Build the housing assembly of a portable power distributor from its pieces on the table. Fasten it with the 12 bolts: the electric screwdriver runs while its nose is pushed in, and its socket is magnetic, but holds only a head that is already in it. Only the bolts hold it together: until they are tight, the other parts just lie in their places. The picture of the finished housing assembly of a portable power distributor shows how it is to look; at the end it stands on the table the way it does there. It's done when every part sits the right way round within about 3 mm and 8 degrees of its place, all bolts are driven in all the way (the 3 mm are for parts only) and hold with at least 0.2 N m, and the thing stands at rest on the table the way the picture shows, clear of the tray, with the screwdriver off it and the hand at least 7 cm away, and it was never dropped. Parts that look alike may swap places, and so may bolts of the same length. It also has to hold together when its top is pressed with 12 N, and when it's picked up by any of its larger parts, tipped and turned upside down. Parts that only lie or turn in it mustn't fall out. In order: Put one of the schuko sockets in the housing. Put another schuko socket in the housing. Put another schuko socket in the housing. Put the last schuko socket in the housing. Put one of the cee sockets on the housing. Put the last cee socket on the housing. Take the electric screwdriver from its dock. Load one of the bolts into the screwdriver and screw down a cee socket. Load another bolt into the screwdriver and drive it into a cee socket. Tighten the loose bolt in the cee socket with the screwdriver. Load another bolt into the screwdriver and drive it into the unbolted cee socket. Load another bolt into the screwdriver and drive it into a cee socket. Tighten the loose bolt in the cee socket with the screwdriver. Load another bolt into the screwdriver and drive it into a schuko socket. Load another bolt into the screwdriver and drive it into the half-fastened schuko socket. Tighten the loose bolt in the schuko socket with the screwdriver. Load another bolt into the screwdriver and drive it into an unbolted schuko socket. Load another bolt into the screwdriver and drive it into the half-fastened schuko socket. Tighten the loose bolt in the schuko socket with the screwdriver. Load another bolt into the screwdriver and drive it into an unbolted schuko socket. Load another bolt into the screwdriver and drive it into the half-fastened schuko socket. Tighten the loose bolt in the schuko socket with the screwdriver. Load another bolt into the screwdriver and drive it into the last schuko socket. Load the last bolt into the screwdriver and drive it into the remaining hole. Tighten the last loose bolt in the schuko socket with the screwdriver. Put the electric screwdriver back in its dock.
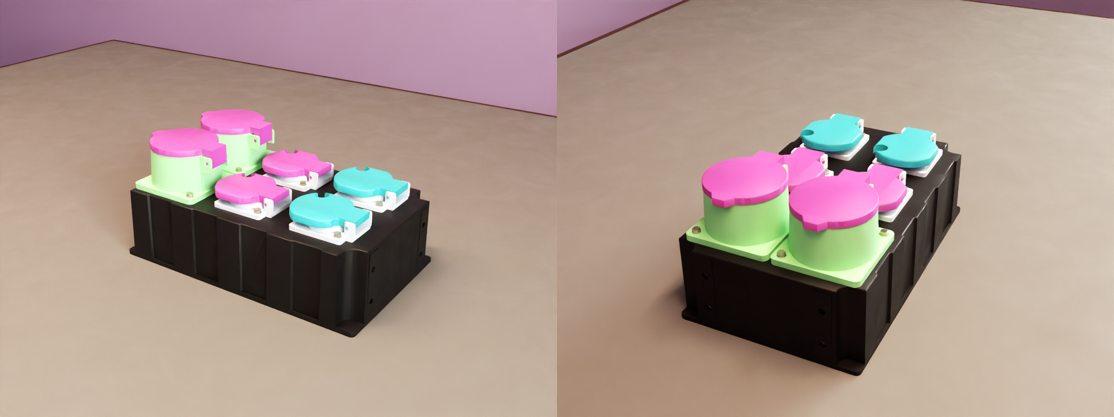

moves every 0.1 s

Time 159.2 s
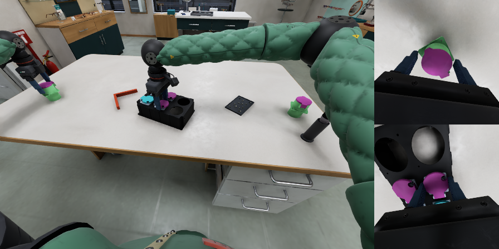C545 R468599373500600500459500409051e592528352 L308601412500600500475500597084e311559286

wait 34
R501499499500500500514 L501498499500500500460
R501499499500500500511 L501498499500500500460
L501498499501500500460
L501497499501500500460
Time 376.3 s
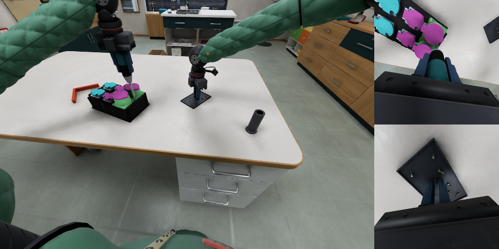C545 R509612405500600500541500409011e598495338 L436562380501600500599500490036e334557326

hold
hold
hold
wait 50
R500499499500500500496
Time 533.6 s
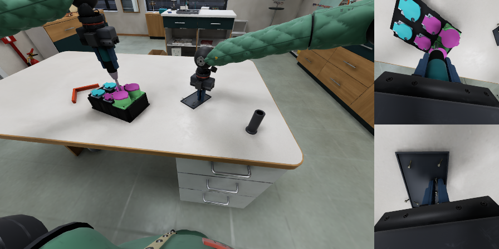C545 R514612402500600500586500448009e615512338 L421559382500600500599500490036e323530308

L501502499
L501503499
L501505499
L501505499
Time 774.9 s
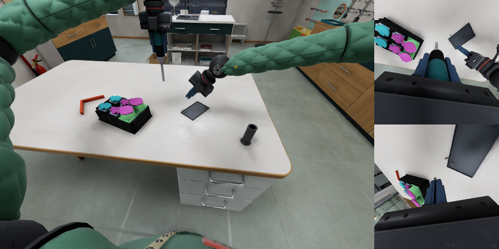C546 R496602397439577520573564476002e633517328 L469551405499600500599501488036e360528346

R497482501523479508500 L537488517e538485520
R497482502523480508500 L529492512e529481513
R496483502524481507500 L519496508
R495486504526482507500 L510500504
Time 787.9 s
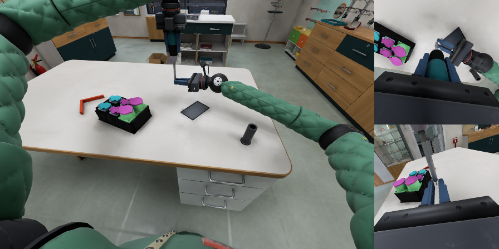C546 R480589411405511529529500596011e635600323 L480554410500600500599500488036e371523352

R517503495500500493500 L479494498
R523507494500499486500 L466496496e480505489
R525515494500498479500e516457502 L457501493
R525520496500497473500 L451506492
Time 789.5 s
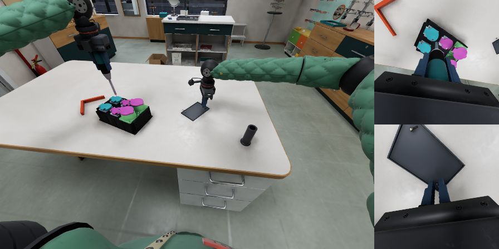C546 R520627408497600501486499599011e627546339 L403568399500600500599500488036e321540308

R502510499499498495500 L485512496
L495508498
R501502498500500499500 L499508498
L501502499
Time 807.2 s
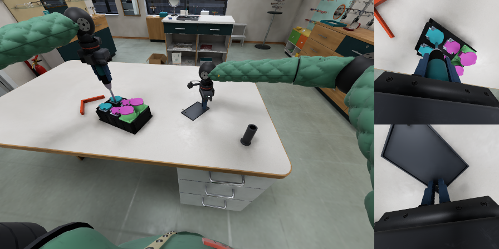C545 R520630408500600500485500599011e624546340 L400581399499600500599501488036e319545304

R500503499
hold
R501501499
R501500499500500500497
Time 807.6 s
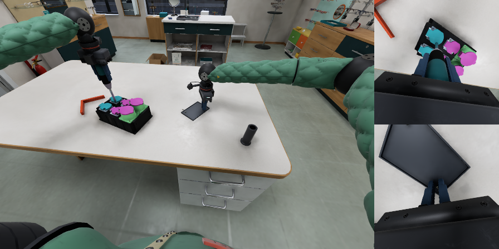C546 R520632408500600500485500599011e624547340 L400581399499600500599501488036e319545304

R501499499500500500504
hold
R501498499500500500504
hold
R500499499500500500504
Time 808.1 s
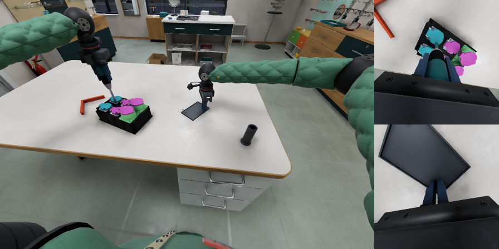C545 R520632408500600500485500599006e624547341 L400581399499600500599501488036e319545304

hold
R498499499
R496498498
R494498498
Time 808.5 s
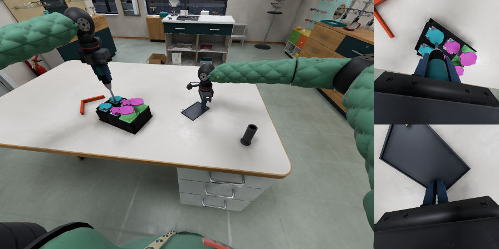C545 R519632408500600500485500599006e623547341 L400581399499600500599501488036e319545304

R493498498
R493498498
R494498498
R494499499
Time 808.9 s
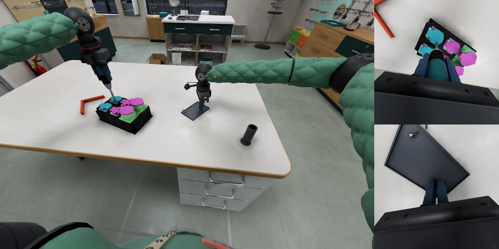C545 R516632407500600500485500599006e621547342 L400581399499600500599501488036e319545304

R494499499500500501515
R495498498500500500505
hold
hold
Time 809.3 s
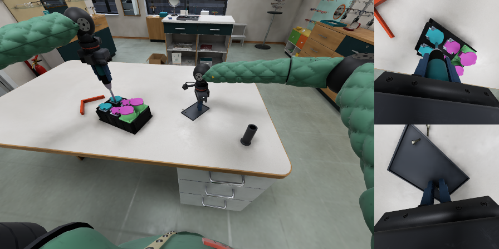C546 R514632407501600500485500599011e620547343 L400581399499600500599501488036e319545304

R502499499
R505499500
R509499501
R512499501
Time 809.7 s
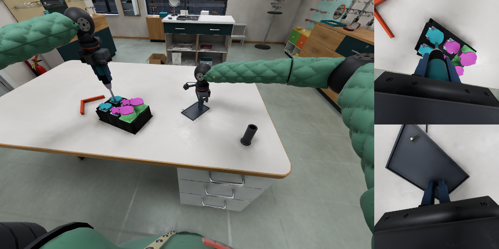C545 R515632407501600500485500599011e621547342 L400581399499600500599501488036e319545304

R513499500
R509500500
hold
R501500499
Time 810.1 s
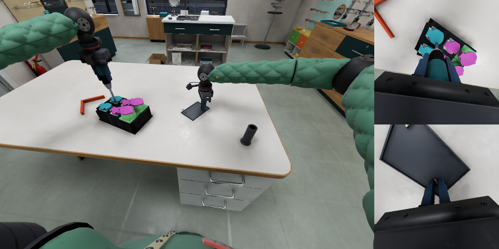C545 R519632408500600500485500599011e623548341 L400581399499600500599501488036e319545304

hold
hold
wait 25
R501500499500500500496
hold
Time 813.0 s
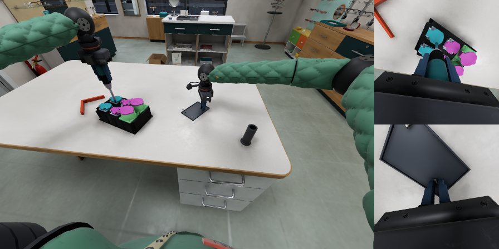C545 R519632408500600500485500599011e623548341 L400581399499600500599501488036e319545304

hold
R501500499500500500497
hold
hold
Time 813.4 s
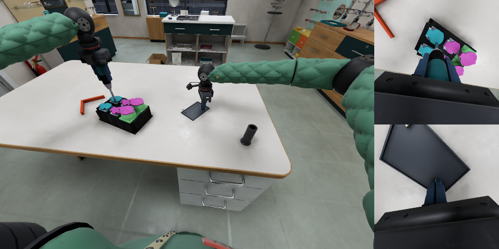C545 R519632408500600500485500599002e623548341 L400581399499600500599501488036e319545304

R500495499501501502500 L501494498
R498484499502502505500 L502481498
R496471499503503511504 L507468499e507490511
R492462499504505518500 L515462500
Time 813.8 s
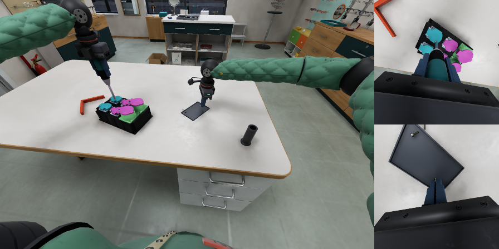C546 R518627408492600502488497599002e628547338 L401575398500600500599500488036e320543304

R490460500505507524500 L526466502
R488461501506508528500 L537475504e522489530
R486459502506508530500e528524479 L545481507
R485460501504508531500 L549484507
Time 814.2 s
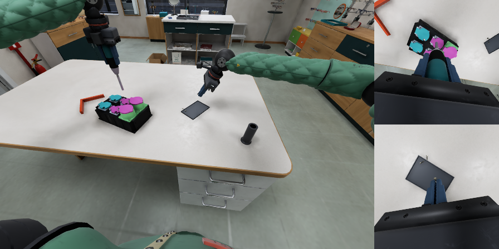C546 R512606409453587514504486599002e640552329 L417562401499600500599501488036e326536315

R482458501504508532500 L551484507
R478468499503507532500 L551486506
R472474499503506532500 L551485506
R466482499502506532500e497549496 L550486506e535488534
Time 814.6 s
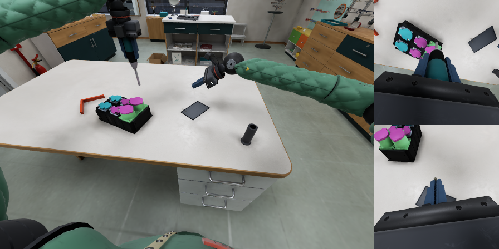C546 R501594409421557523520488597002e647565323 L438558405499600500599501488036e339531329

R461486499502505532500 L550487506
R460487499502504532500 L551486505
R465489500501503528500 L551486505e541490531
R471491502501502522500 L551486506
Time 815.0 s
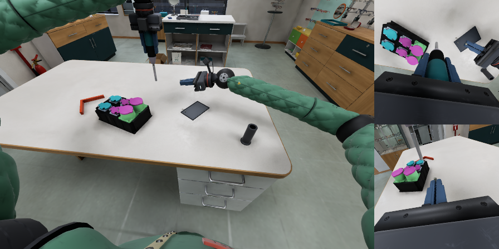C546 R485589409406521528528498596002e642587322 L460553407499600500599501488036e353526341

R478494502501501515500 L549486506
R485496502500501508500 L546487505e540492525
R492498501 L538490503
R496498499500500501500 L528494502
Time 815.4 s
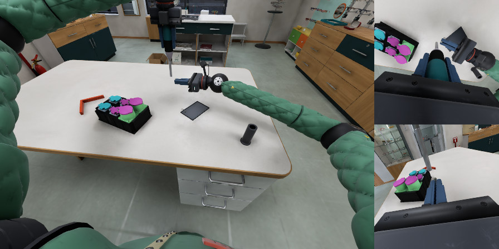C546 R480589410405511529529500596002e635598323 L477549410499600500599501488036e368521350

L517499501
L509501500
L503501499
R500498499
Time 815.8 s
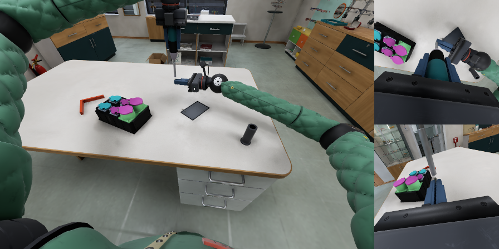C546 R480589410405511529529500596002e635599323 L481551410499600500599501488036e372522352

L500498499
hold
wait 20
L501500498
L500502498
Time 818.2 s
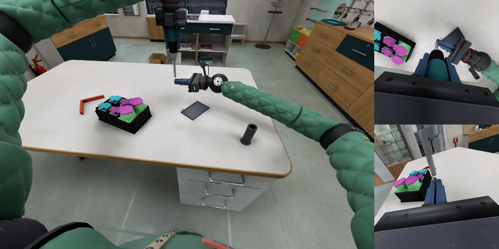C546 R480589411405511529529500596002e635599323 L481551410499600500599501488036e372522352

L500501498
L500500498
L501500498
L501500499
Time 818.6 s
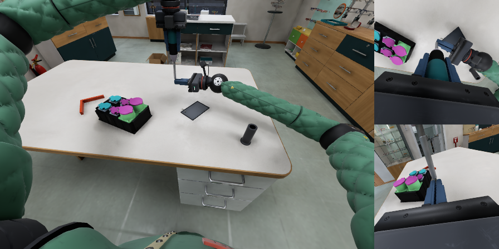C546 R480589411405511529529500596002e635599323 L481552410499600500599501488036e371523352

L501501499
L501502498
L500502498
L500502498
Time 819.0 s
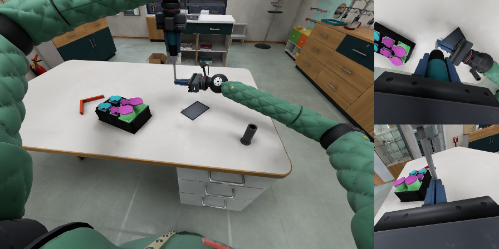C546 R480589410405511529529500596002e635599323 L481554410499600501599501488036e371523352

L500502499
L501502499
hold
hold
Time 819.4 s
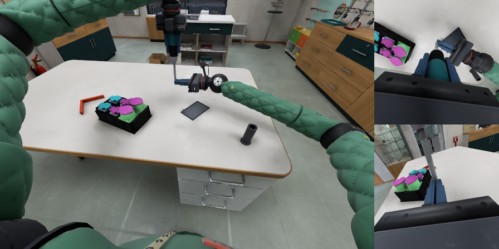C546 R480589411405511529529500596002e635598323 L481554410499600501599501488036e371524352

hold
hold
L500499498
L500497498e504500503
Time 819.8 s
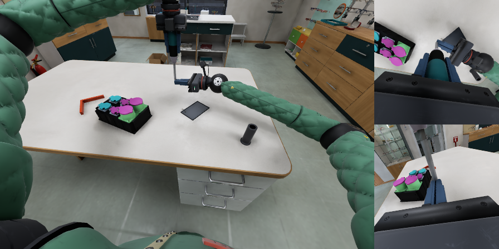C546 R480589411405511529529500596002e635598323 L481554410499600501599501488036e371524352

hold
L501498499
hold
hold
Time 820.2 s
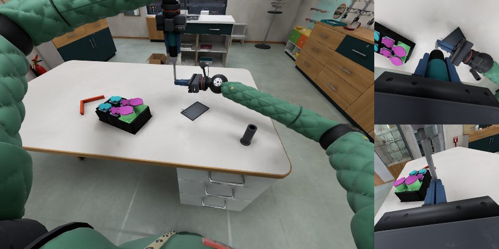C546 R480590411405511529529500596002e635599323 L481555410499600500599501488036e371523352

hold
hold
hold
hold
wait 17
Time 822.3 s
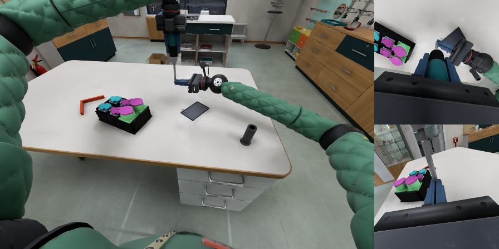C546 R480590411405511529529500596002e635599323 L481555410499600500599501488036e371523352

hold
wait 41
R500498499501500500514
R500498499501500500510
hold
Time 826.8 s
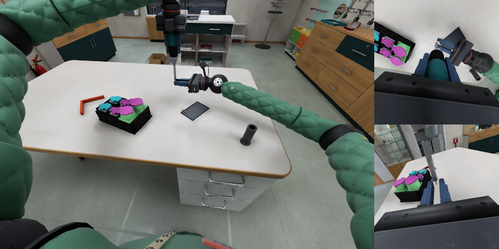C546 R480590411405511529529499596016e635600323 L481555410499600500599501488036e371523352

R500498498
hold
hold
R504499496501500499500 L495497499
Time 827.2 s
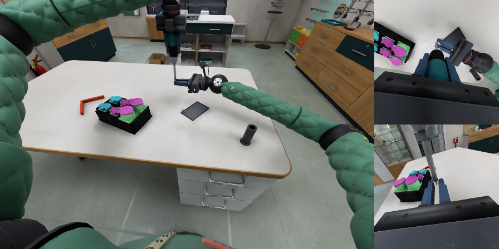C546 R480590410405511529529499596012e635600323 L480555410499600500599501488036e371524352

R511499491503499496500 L484496500
R514500484507498491500 L472496501
R511502478511497486500 L462499500
R506505472515495481500 L455503499e473509484
